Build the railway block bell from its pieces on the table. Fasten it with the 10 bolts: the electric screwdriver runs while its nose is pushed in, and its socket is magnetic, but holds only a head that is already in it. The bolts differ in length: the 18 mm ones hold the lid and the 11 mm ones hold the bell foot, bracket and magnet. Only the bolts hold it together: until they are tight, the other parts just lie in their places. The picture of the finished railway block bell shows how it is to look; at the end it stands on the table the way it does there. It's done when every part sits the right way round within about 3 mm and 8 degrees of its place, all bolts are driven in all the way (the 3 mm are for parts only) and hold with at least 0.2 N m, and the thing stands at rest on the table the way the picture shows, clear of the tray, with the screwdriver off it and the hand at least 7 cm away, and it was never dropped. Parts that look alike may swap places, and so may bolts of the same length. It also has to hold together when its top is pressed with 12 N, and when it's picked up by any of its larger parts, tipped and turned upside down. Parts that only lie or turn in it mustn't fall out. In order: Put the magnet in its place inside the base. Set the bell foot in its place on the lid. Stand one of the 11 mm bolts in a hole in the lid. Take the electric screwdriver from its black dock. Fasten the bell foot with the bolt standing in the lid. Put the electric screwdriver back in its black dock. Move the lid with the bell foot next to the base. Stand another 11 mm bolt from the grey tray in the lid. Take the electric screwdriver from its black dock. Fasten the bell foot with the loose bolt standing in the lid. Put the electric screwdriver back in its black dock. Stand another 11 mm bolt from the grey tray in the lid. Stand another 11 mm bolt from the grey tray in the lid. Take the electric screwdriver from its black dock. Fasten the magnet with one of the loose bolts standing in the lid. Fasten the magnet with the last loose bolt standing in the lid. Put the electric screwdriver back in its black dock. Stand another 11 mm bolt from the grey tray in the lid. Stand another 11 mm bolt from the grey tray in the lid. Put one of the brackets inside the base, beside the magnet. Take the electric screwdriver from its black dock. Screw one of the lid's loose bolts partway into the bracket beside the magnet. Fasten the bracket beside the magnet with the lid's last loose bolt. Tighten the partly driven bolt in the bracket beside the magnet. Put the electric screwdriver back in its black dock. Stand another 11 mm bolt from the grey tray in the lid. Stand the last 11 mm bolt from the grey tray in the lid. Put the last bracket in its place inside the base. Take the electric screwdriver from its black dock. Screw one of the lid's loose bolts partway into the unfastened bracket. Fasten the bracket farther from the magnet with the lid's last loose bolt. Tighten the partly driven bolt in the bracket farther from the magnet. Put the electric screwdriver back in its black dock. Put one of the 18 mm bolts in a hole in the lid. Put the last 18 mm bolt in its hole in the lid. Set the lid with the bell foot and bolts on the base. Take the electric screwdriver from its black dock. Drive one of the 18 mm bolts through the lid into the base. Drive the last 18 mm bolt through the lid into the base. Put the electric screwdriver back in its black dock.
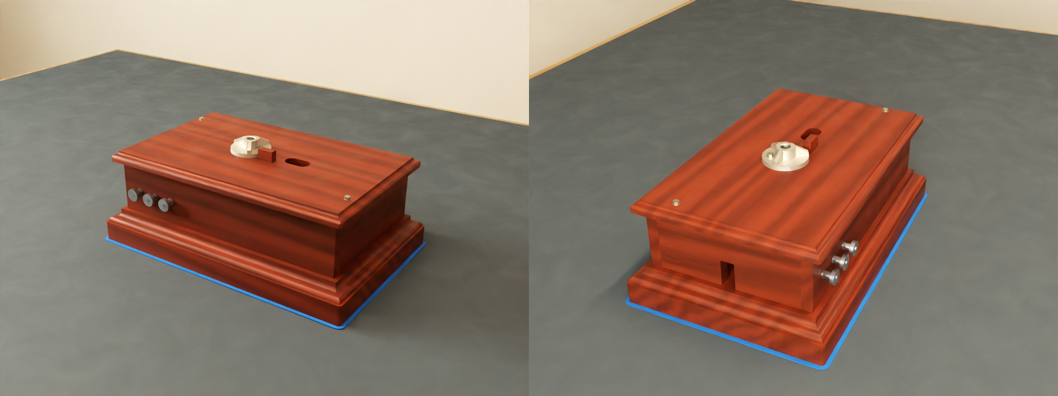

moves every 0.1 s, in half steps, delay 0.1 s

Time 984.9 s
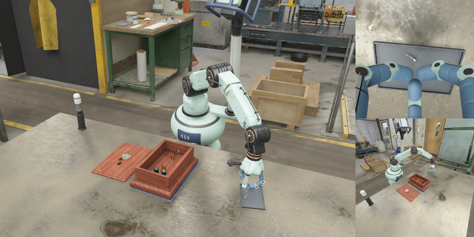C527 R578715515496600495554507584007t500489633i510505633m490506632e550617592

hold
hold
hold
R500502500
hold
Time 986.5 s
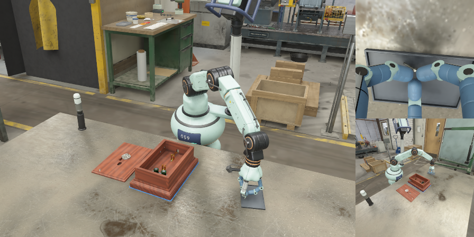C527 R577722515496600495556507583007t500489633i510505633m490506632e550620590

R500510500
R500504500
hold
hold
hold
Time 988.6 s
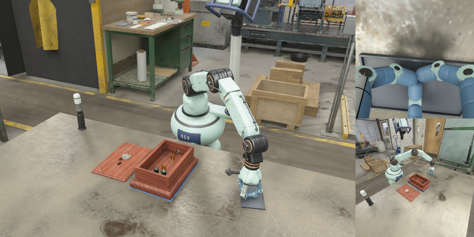C527 R577724514496600494556507583002t500496629i510506633m491506633e550622589

Rt500499502i495497497m505497497
hold
Rm505496497
Rt500499502i495497497
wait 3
R498508501
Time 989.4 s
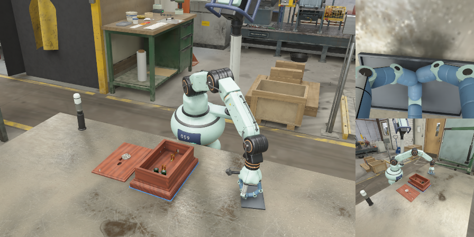C527 R577725514496600494556507583001t500495629i509505632m491505632e550622589

R500496500
R493482499500506500500
R478468500496522497500t500501500
R458464501496536496500t500502499i495497496m505497496
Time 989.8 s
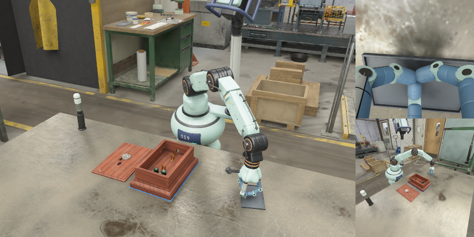C527 R575721514496600494562507578000t500494631i508505632m492505632e549618591

R443468502495542494500i494497496m506497496
R433472500494544492500t500503498i494496495m507496495
R427472501494546492500i493496495
R425474502496550491500t500504498i492495494m508496494
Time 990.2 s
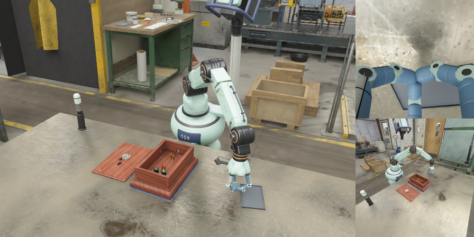C527 R561714514499599489585506553000t500495630i508505632m492505632e540609594

R429476502496550491500i491495493m508495493
R431478501496548491500t500504497m509495492
R428478500497550490500t500505497i490494492m510494492
R428476498496552488500i490494491m510494491
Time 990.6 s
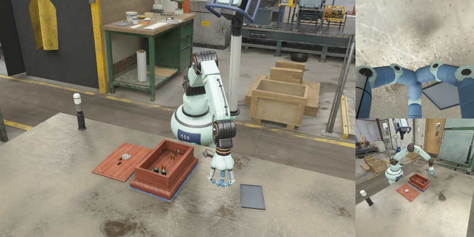C527 R545709515502599486599501517000t500495630i508505632m492505632e531602598

R430476499495552489500t500506496i489493490m511494490
R431476501496552488500i488493490m512493490
R433476500495552487500i488493489m512493489
R432478503495550487500t500507495i487492488m513492488
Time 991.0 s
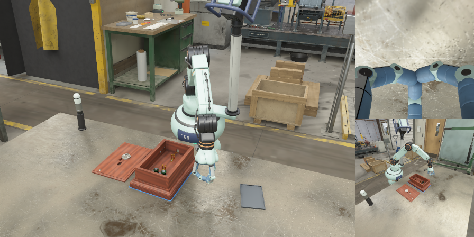C527 R530704515505598481597491476000t500495630i508505632m492505632e523597602

R430478504497550486500i486492488
R428478503498550483500t500508495i486491487m514492487
R428478503498550483500m515491487
R431476501497548486500
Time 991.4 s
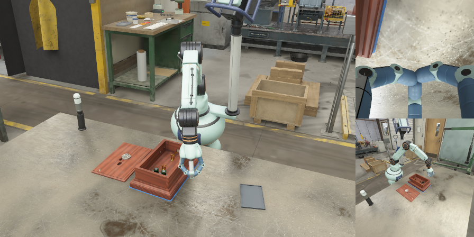C527 R514699515508597476579479442000t500495630i508505633m492505632e516594605

R428476500497546486500i485491486
R428480500499544485500
R437484500500540487500
R445488501500534487500
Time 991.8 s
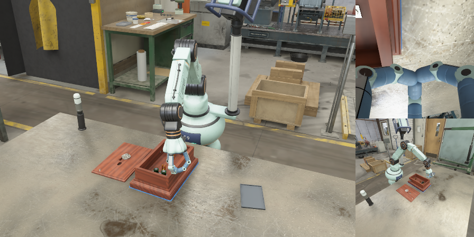C527 R498694515511595472549470418000t500495630i508505633m492505633e510593608

R453494501499530489500m515491486
R464500500500524491500
R478506500499518494500
R487508500500512496500
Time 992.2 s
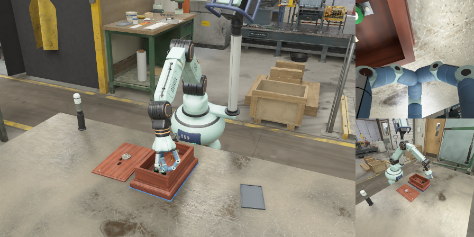C527 R491694515512594469533467412000t500495630i508505633m492505633e506594608

hold
R500502500
hold
hold
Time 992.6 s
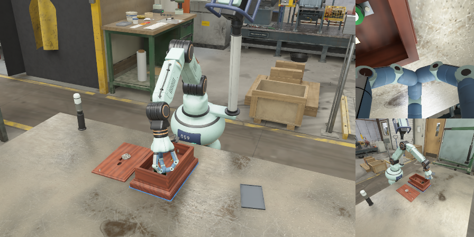C527 R491694515512594470532467411000t500495630i508504633m492505633e506594608

hold
Rt500507496
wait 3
R501506502t500506496i487493489m512493489
R504514504t500505497i489494490m511494490
R505518506498500501500t500504498i490494492m509494492
R506518508t500503498i491495492m509495492
